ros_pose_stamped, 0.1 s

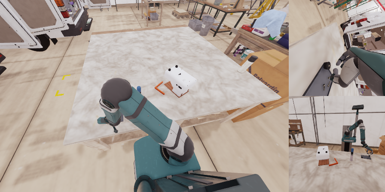R 380 423 43, 52 2 -85, 5 100 6, 5, tips 17 33 106, 18 62 108, 7 44 74. Base. Camera 13 161 801, 59 -10 -80, -17 -99 0
pose: {position: {x: 0.3800, y: 0.4229, z: 0.0431}, orientation: {x: 0.032, y: 0.962, z: 0.020, w: 0.269}}
gripper: {position: 0.0050}
thumb: {thumb_x: 0.0174, thumb_y: 0.0327, thumb_z: 0.1061}
index: {index_x: 0.0179, index_y: 0.0616, index_z: 0.1080}
middle: {middle_x: 0.0066, middle_y: 0.0438, middle_z: 0.0741}
base: {forward: 0.0000, left: 0.0000, turn_left: 0.000}

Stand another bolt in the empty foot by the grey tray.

pose: {position: {x: 0.3803, y: 0.4220, z: 0.0441}, orientation: {x: 0.081, y: 0.974, z: 0.006, w: 0.211}}
gripper: {position: 0.0053}
thumb: {thumb_x: 0.0173, thumb_y: 0.0325, thumb_z: 0.1064}
index: {index_x: 0.0178, index_y: 0.0613, index_z: 0.1079}
middle: {middle_x: 0.0066, middle_y: 0.0439, middle_z: 0.0743}
